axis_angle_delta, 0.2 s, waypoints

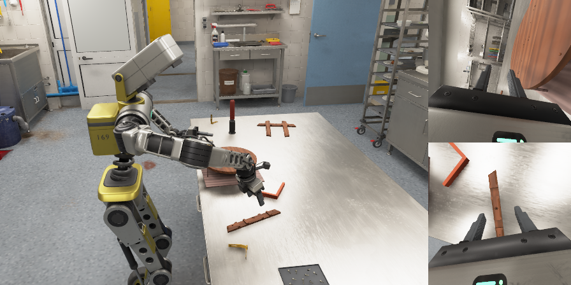R 508 -197 132, 31 20 -93, 45 -89 -3, 63. L 384 363 150, 95 -30 -4, -4 2 -100, 36. Base. Camera 228 -1348 926, 9 90 -42, 99 -11 -1

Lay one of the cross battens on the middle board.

right position: -0.3 1.4 -4.8; rotation: -0.50 0.59 -0.64 5.2; gripper: 6.1
base: 0.0 0.0 0.0
